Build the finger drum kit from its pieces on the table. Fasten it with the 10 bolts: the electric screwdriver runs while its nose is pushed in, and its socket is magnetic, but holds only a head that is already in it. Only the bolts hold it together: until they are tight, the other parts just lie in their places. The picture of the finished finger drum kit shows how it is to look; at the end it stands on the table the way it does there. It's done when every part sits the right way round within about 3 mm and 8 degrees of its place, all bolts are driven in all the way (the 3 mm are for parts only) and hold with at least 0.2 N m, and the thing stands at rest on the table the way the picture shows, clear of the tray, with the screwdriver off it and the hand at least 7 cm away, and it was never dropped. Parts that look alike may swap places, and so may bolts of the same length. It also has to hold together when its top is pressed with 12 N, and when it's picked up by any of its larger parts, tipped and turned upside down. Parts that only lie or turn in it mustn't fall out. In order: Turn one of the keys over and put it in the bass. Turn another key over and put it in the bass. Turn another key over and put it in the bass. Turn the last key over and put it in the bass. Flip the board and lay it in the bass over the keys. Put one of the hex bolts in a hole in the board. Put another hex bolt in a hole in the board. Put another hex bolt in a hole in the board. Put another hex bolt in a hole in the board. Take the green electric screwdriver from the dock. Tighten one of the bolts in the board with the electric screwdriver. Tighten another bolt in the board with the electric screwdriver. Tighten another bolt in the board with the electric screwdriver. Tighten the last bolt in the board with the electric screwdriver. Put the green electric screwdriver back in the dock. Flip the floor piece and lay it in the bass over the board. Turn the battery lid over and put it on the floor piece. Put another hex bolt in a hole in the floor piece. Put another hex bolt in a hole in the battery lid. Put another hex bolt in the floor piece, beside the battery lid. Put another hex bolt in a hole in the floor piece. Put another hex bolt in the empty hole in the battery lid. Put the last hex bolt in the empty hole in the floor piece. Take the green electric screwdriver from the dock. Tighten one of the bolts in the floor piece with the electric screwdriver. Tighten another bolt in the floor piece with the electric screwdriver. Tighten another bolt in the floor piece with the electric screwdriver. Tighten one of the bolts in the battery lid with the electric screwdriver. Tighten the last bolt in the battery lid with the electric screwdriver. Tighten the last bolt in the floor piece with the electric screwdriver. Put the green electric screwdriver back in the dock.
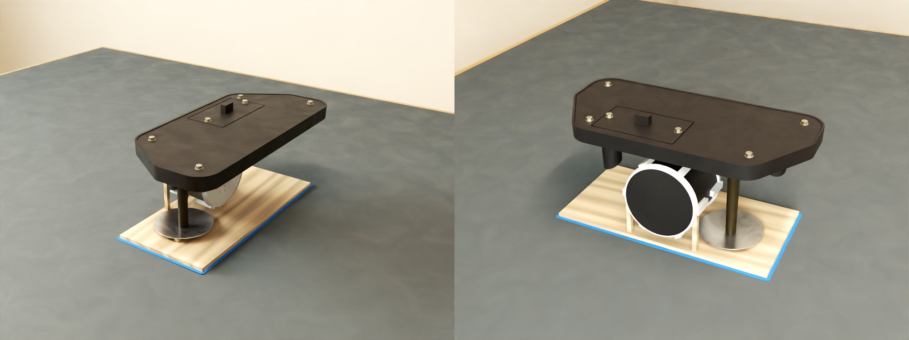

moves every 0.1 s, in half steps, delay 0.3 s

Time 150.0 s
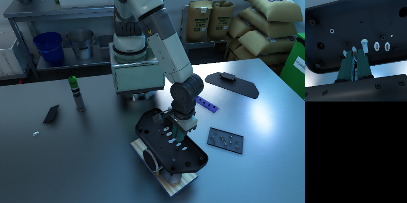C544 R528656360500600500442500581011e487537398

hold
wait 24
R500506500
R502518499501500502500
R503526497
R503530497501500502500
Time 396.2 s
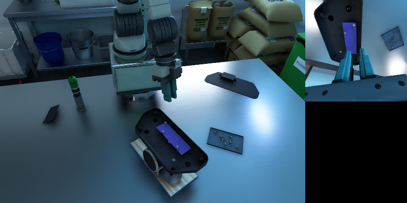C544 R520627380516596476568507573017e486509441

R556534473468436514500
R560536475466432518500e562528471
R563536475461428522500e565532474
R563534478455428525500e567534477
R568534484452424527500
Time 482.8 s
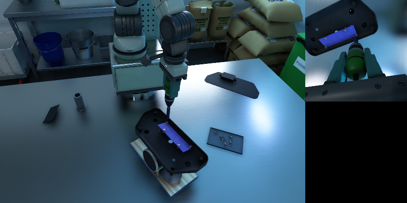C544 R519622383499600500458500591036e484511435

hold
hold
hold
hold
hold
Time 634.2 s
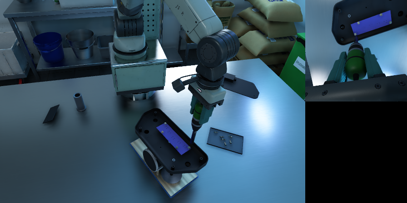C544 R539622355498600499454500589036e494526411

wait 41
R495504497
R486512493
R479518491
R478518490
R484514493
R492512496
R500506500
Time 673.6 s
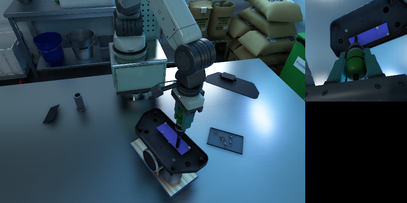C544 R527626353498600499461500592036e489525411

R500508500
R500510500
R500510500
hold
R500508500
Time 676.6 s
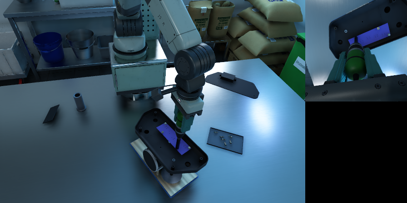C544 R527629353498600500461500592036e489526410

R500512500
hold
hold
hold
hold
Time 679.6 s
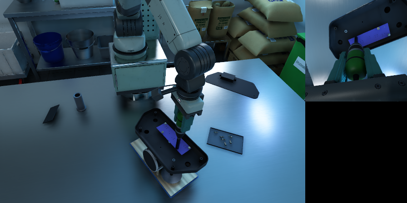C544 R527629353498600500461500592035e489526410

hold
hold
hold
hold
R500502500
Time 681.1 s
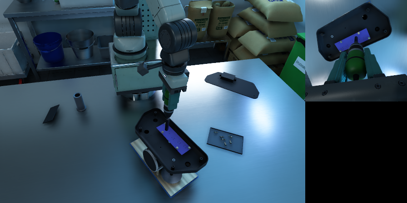C544 R517621369498600499465500594035e483515426

R500498500
hold
R500498500
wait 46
R493504498
R485512492
R481516490
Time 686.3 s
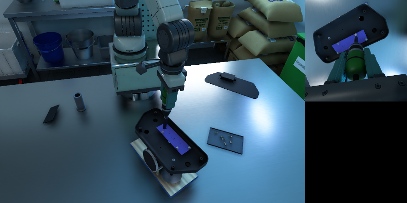C544 R516622371498600500466500594035e483515427

R481514490
R488512492
R493510495499500498500
R501506502
R505500503
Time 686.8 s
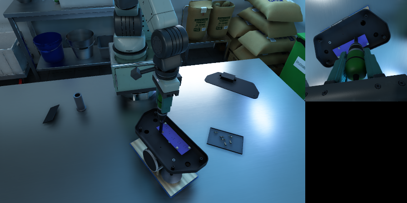C544 R512626368498600500466500594035e482516425

hold
R500496500
hold
hold
hold
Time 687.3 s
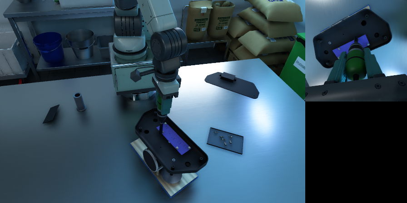C544 R512627369499600499466500594035e482516424

hold
hold
hold
R499492498
R500484500
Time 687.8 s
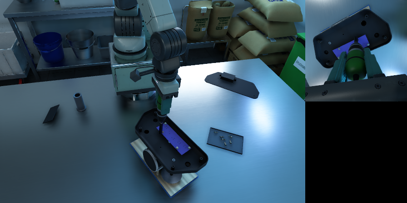C544 R512627369499600499466500594035e482516424

R507476505
R518468511
R519474513
R512490508
R507502505
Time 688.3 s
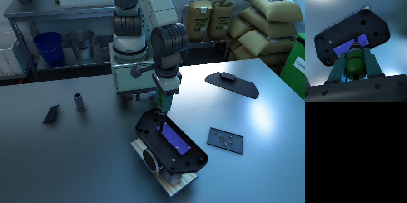C544 R513623369499600499466500594035e482515426

hold
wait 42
R500500500
R497506497
R495514497
R493518495
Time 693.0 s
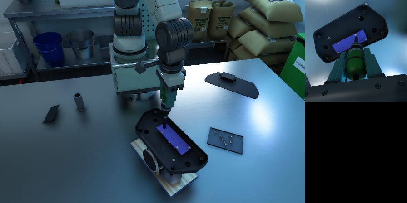C544 R515621371499600499466500594035e483514428

R493518495
R495510497
hold
hold
R500498500
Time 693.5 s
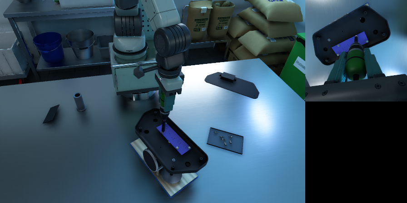C544 R514625370499600499466500594035e483515425

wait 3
R500500503
hold
R500498500
hold
hold
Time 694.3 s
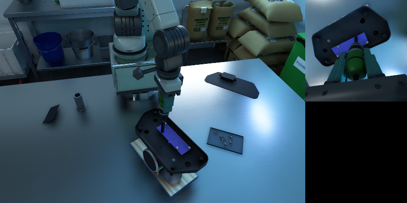C544 R514626370499600499466500594035e483516425

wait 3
R500500500
R500502500
R500502500
R498502501501500502500
R501500502
hold
R501498502
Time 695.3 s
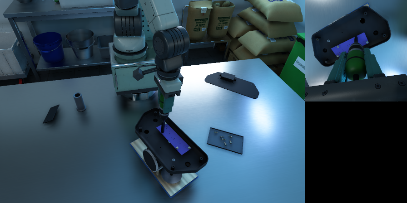C544 R514627370499600499466500594035e483516425

R501498502
R500498503500500500500
hold
R500498500
hold
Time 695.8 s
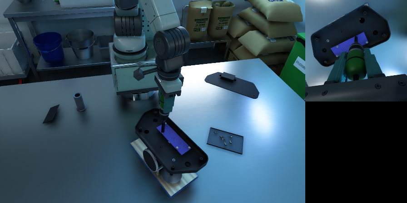C544 R514627370498600499466500594035e483516424

hold
hold
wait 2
R500498497
hold
R500498500
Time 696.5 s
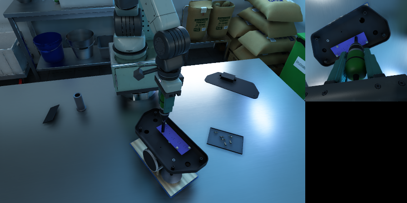C544 R514627370499600499466500594035e483516424

hold
hold
hold
R500502500
R500508500
R500512500
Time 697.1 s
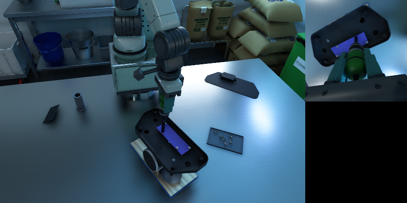C544 R514627370498600500466500594035e483516424

R500512500
R500510500
hold
R500510500
hold
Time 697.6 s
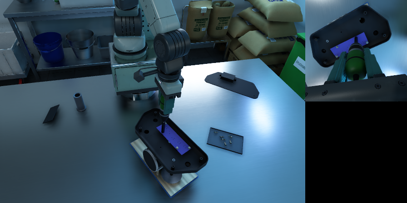C544 R514628370498600500466500594035e483516423

R500510500
hold
R498510501
hold
R500512500
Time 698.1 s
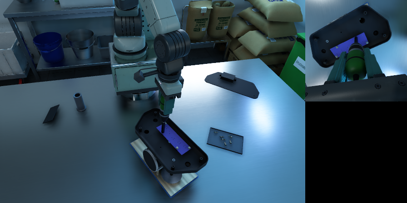C544 R514628370498600500466499594035e483517423

hold
hold
hold
hold
hold
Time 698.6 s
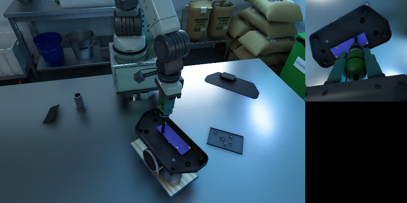C544 R514629370498600500466499594035e483517423

R498510501
R498512501
hold
hold
R500510500
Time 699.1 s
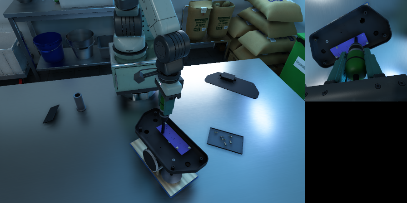C544 R514629370498600500466499594035e483517423

hold
R500510500
R500512500
hold
hold
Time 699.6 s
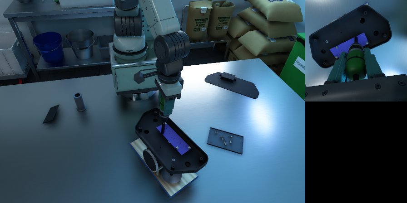C544 R514629370498600500466499594035e483517422

hold
hold
hold
hold
hold
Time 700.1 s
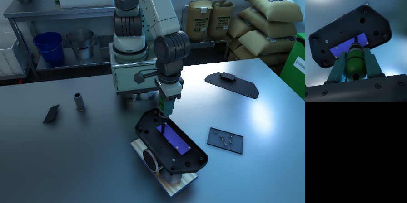C544 R514629370498600500466499594035e483517422

hold
hold
hold
Re494504492
hold
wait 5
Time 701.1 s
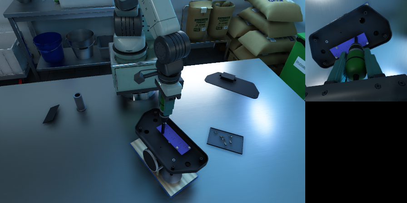C544 R514629370498600500466499594035e482517422

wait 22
R498500501
R497482500
R513468491500498500500
R542462472500494500500
R566466460500490500500
R572478452500490500500
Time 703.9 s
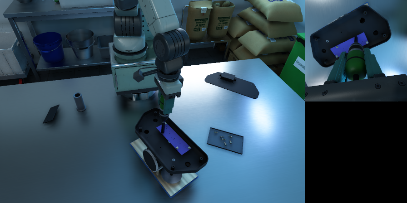C544 R514627370499600500466500594035e482516423

R574484451500490500500
R571488453500490500500
R557494462499492498500
R532506478
R515508490499498498500
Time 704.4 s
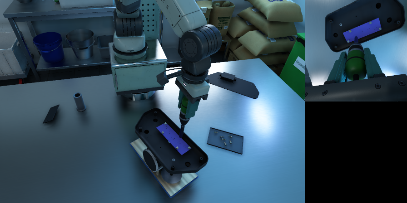C544 R532620358498600500458499591035e488522416

R505504496
hold
hold
hold
hold
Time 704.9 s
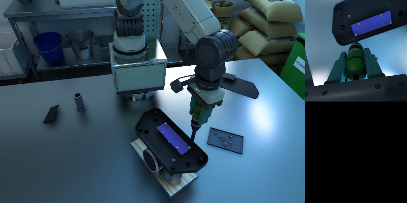C544 R538622354499600500455500589035e492526410

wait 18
R499504498
R496514498
R496520498
R497522497
R497518497
hold
hold
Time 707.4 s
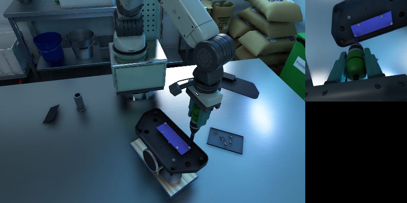C544 R538624354499600500455500589035e492527409

hold
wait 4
R502500499
hold
hold
hold
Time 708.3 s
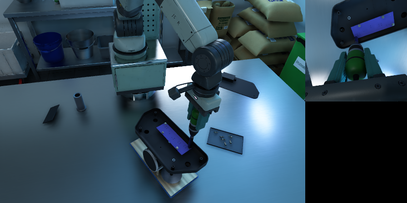C544 R537627353499600500455500589035e492528408

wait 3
R500502500
R500506500
R500510500
R500512500
hold
hold
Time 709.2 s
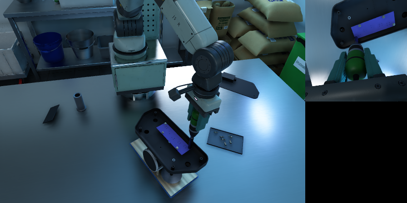C544 R538628353499600500455500589035e493529408

hold
R499506498
hold
R500508500
hold
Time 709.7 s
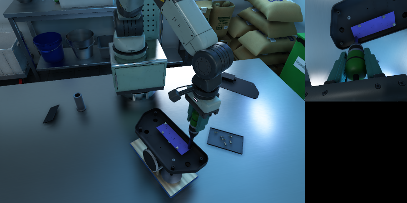C544 R538629353499600500455499589035e493529407

hold
hold
hold
hold
hold
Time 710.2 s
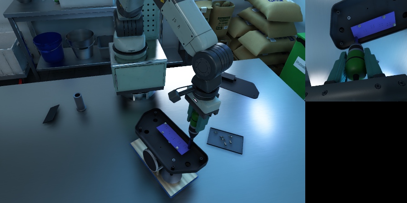C544 R538629353499600500455499589035e493529407

hold
hold
R500500500
R500482500
R494464508
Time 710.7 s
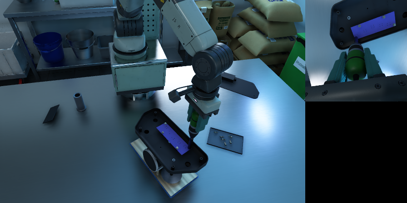C544 R538629353499600500455499589035e493529407

R479448525500502500500
R466448547
R459462563500504500500
R452478573
R450492577501504502500
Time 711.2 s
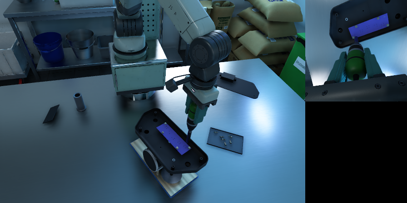C544 R535621357499600499456500590035e491525412

R451504575501504502500
R456512566
R465516551500502500500
R481516530
R490514513501502502500
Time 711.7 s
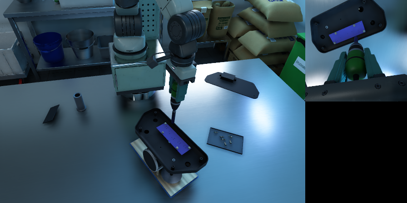C544 R522618376499600499459500591035e484513429

hold
R498500501
R500498500
hold
hold
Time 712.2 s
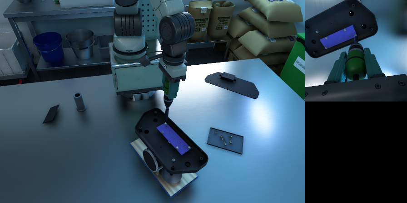C544 R518622382498600500460499592035e483511434

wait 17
R499506498
R497516497
R497520497
R496518498
R497510500
R499502498499500498500
R500498500
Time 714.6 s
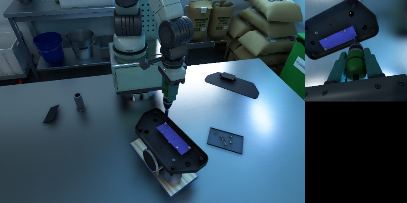C544 R518625382498600500460499592035e483512431

hold
hold
hold
hold
R498498501
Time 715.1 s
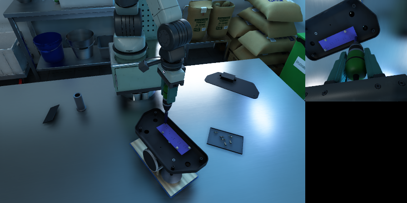C544 R517627382499600499460500592035e483513431

hold
hold
hold
hold
hold
hold
hold
R500500500
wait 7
R500502500
R500506500
R500508500
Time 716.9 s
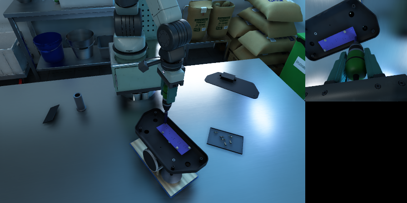C544 R517627382499600499460500592035e483513431

R500508500
R500510500
R500506500
hold
R497506500
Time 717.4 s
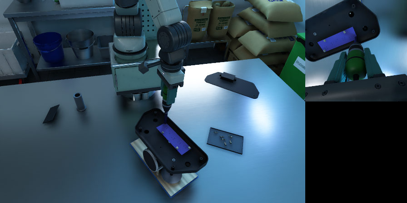C544 R517628382499600500460500592035e483513430

hold
hold
R496506501
hold
hold
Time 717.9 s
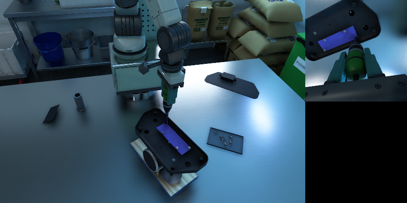C544 R517628381499600499460501592035e483513430

hold
hold
hold
hold
R502506499
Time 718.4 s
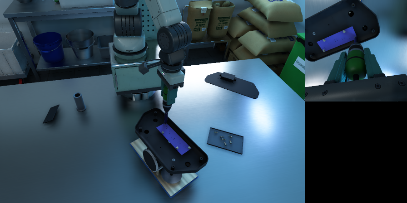C544 R517628382500600500460500592035e483513429

R497502500
R498494501
R500478500
R504456502
R507458502501500502500
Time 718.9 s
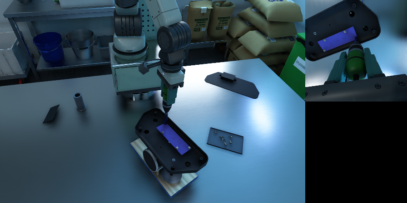C544 R517628382499600499459501591035e483513430

R504478502
R503496500
hold
hold
hold
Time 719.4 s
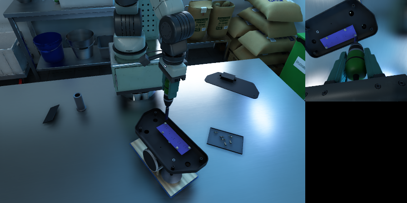C544 R518622382498600500460500592035e483511434

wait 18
R500500500
R500508500
R497516500
R496520498
R496520495
R497512497
hold
